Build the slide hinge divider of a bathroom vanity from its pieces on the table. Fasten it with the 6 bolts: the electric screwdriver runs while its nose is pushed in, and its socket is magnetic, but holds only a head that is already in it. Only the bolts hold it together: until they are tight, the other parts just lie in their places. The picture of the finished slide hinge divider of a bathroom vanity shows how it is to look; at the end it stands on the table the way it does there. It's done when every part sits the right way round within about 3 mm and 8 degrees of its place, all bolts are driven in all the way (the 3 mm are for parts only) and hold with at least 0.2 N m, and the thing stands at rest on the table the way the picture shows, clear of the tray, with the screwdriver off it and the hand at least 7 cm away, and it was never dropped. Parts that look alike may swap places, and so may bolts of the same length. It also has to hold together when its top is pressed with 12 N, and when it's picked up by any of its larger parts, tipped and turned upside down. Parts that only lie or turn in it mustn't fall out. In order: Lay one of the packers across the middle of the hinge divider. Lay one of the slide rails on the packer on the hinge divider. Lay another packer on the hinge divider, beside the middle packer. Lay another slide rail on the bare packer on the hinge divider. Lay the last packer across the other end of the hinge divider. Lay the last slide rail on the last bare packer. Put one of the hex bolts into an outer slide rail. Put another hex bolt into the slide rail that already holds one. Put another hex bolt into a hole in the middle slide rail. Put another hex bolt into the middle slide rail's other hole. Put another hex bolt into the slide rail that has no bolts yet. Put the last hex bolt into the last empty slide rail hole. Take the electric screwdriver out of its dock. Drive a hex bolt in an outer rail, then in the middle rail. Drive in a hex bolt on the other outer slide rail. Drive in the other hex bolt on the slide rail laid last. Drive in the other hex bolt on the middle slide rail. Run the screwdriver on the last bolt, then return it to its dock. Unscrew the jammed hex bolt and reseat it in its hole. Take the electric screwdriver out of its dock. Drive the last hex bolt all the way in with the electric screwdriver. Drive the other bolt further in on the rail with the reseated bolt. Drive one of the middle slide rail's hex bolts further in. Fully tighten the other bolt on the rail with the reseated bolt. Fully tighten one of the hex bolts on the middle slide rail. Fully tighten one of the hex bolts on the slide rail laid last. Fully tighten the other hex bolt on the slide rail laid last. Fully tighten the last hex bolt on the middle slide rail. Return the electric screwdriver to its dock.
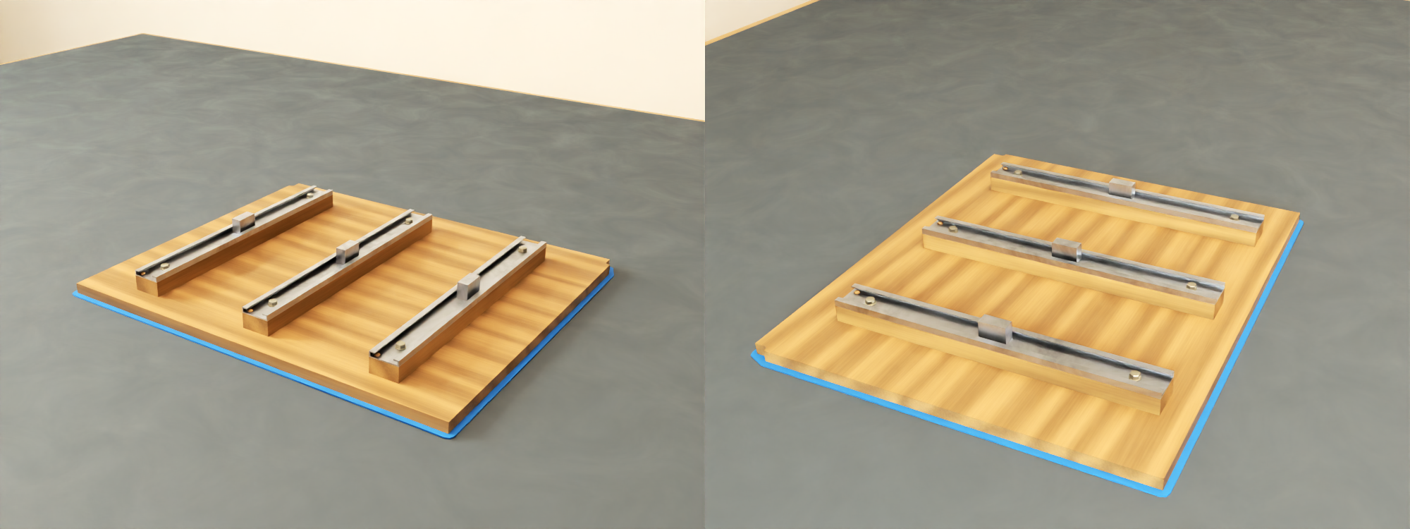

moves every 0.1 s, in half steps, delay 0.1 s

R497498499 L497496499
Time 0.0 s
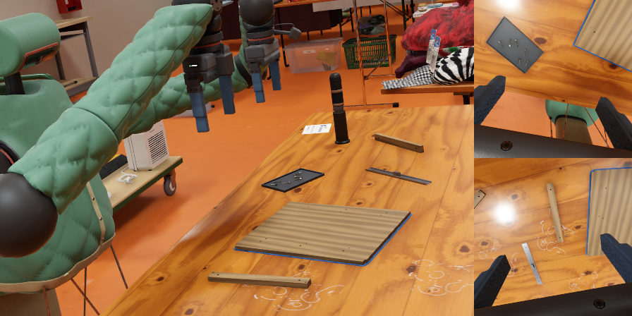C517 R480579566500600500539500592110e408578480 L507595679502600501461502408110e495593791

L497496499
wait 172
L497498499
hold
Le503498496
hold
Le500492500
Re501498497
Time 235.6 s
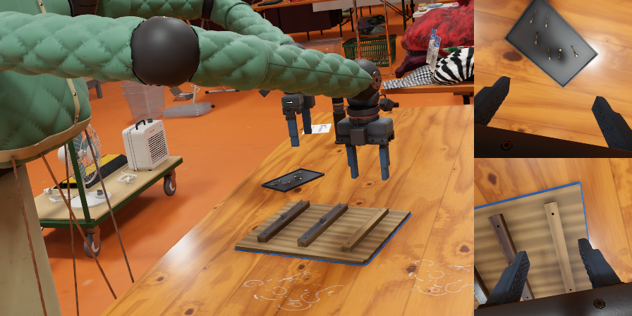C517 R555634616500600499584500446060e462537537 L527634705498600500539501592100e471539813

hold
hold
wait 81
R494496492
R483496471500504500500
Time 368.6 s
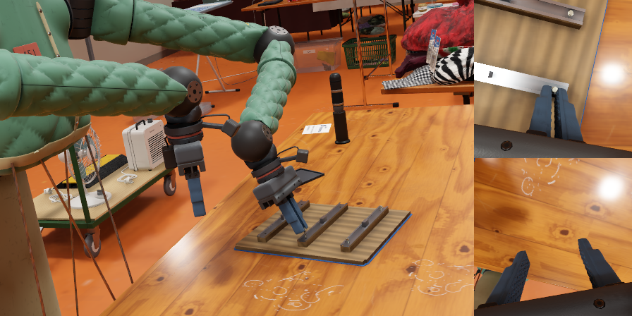C517 R466615551500600499513499401060e381521466 L513653597537591481447504415006e513571729

L499502503
L499502503
L499504503
L498504501500500500514
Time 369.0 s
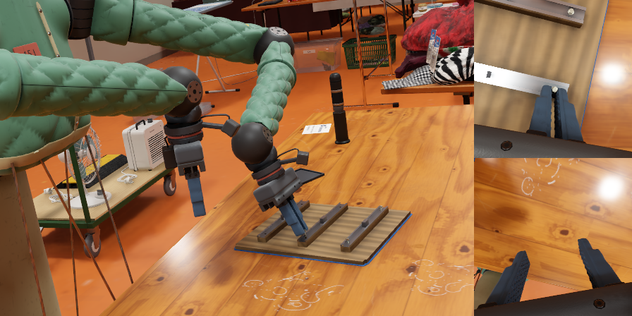C517 R466615551500600499513499401060e381521466 L513654597537591481447504415006e513572729

L498502501500500500508
hold
hold
hold
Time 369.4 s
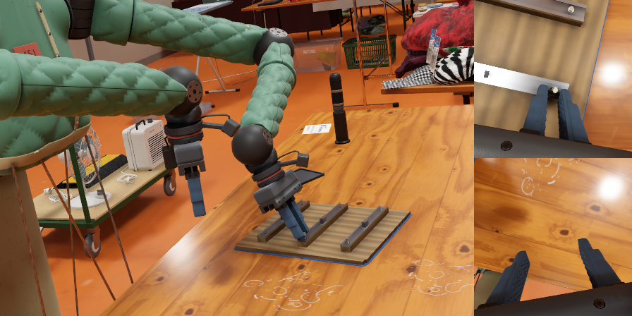C517 R466615551500600499513499401060e381521466 L513655597537591481447504415014e513572729

hold
hold
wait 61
L499488503e504492494
L499468503
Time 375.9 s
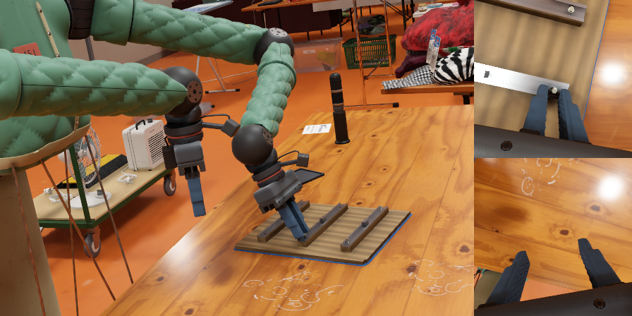C517 R466615551500600499513499401060e381521466 L513655597537591481447504415014e513572729

L500452504498500501512
L496444506499500503500
L496452522502500508500e508470512
L494464555507498519500
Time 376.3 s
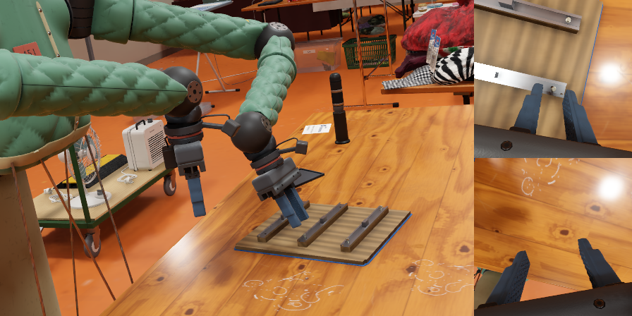C517 R466615551500600499513499401060e381521466 L512646598536591480447503415026e515566732

L493482582511496530500
L493494596513496534500
L491502601514496536500e485482568
L488504600514496536500
